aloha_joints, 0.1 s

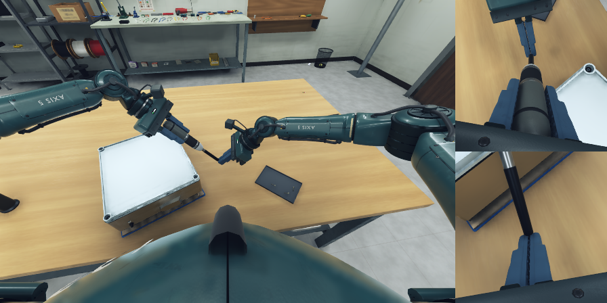R joints 81 26 -107 84 -62 36 -52, 487 20 69, 0 66 -75, 100 0 0, 1. L joints 86 53 -90 96 -61 61 -81, 486 140 193, 1 -65 -76, -91 31 -27, 29. Torso joints 369. Base. Head 0 48. Camera 108 0 535, 67 0 -74, 0 -100 0
[1.494, 0.927, -1.568, 1.678, -1.062, 1.063, -1.407, 0.27, 1.421, 0.461, -1.867, 1.474, -1.087, 0.629, -0.904, 0.01, 0.369, 0.000, 0.000, 0.000, 0.000, 0.835]

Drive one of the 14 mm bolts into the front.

[1.465, 0.929, -1.524, 1.681, -1.092, 1.080, -1.680, 0.14, 1.421, 0.462, -1.867, 1.475, -1.086, 0.630, -0.906, 0.00, 0.369, 0.000, 0.000, 0.000, 0.000, 0.835]
